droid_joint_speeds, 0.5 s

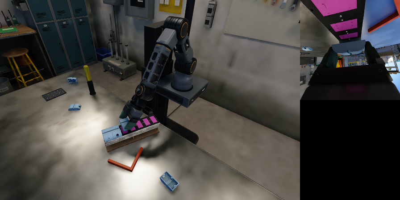R joints 87 30 113 -70 15 92, 38 -519 896, -23 -53 -82, 92 -40 0, 74. Torso joints 480. Base. Camera 484 -862 1476, -50 60 -62, 76 65 2

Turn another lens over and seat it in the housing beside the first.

[0.01, 0.05, -0.02, -0.12, -0.02, 0.11, 0.36, 0.000, 0.000, 0.000, 0.000]
